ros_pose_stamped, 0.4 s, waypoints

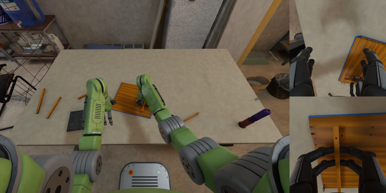R 557 3 784, 0 -1 -100, 25 97 -1, 6, tips 18 -12 130, 18 10 130, -18 10 130, -18 -11 130. L 442 215 880, 0 0 -100, 100 0 0, 126, tips 18 74 147, 18 -74 147, -18 -74 147, -18 74 147. Base. Head 0 56. Camera 105 1 1559, 56 0 -83, 0 -100 0
right_pose: {position: {x: 0.5565, y: 0.0029, z: 0.7839}, orientation: {x: -0.127, y: -0.992, z: 0.003, w: 0.002}}
right_gripper: {position: 0.0059}
right_thumb: {thumb_x: 0.0184, thumb_y: -0.0121, thumb_z: 0.1295}
right_index: {index_x: 0.0184, index_y: 0.0098, index_z: 0.1303}
right_middle: {middle_x: -0.0184, middle_y: 0.0104, middle_z: 0.1300}
right_ring: {ring_x: -0.0184, ring_y: -0.0114, ring_z: 0.1299}
left_pose: {position: {x: 0.4422, y: 0.2153, z: 0.8797}, orientation: {x: 0.707, y: 0.707, z: -0.001, w: 0.001}}
left_gripper: {position: 0.1261}
left_thumb: {thumb_x: 0.0184, thumb_y: 0.0740, thumb_z: 0.1466}
left_index: {index_x: 0.0184, index_y: -0.0740, index_z: 0.1466}
left_middle: {middle_x: -0.0184, middle_y: -0.0740, middle_z: 0.1466}
left_ring: {ring_x: -0.0184, ring_y: 0.0740, ring_z: 0.1466}
base: {forward: 0.0000, left: 0.0000, turn_left: 0.000}
head: {pan: 0.000, tilt: 0.977}

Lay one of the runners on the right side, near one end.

right_pose: {position: {x: 0.5593, y: 0.0126, z: 0.7796}, orientation: {x: -0.131, y: -0.991, z: -0.001, w: 0.003}}
right_gripper: {position: 0.0000}
right_thumb: {thumb_x: 0.0184, thumb_y: -0.0073, thumb_z: 0.1273}
right_index: {index_x: 0.0184, index_y: 0.0008, index_z: 0.1253}
right_middle: {middle_x: -0.0184, middle_y: 0.0005, middle_z: 0.1241}
right_ring: {ring_x: -0.0184, ring_y: -0.0008, ring_z: 0.1244}
left_pose: {position: {x: 0.4421, y: 0.2153, z: 0.8798}, orientation: {x: 0.707, y: 0.707, z: 0.000, w: 0.001}}
left_index: {index_x: 0.0184, index_y: -0.0741, index_z: 0.1465}
left_middle: {middle_x: -0.0184, middle_y: -0.0741, middle_z: 0.1465}
left_ring: {ring_x: -0.0184, ring_y: 0.0741, ring_z: 0.1465}
base: {forward: -0.0001, left: 0.0001, turn_left: 0.000}
